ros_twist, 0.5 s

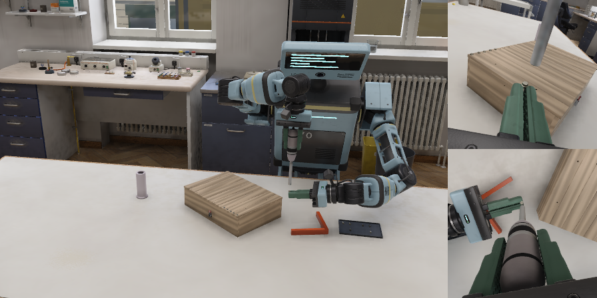R 553 -83 1077, 0 0 -100, -8 -100 0, 33. L 557 -72 895, -8 -98 -15, -100 8 0, 2. Base. Camera 2054 -69 1643, -92 -15 -37, -17 99 1

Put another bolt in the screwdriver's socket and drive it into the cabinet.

right_twist: {linear: {x: 0.005, y: 0.001, z: -0.031}, angular: {x: 0.00, y: 0.00, z: 0.00}}
right_gripper: {position: 0.000}
left_twist: {linear: {x: 0.000, y: 0.000, z: 0.000}, angular: {x: 0.00, y: 0.00, z: 0.00}}
left_gripper: {position: 0.000}
cmd_vel: {linear: {x: 0.000, y: 0.000}, angular: {z: 0.000}}
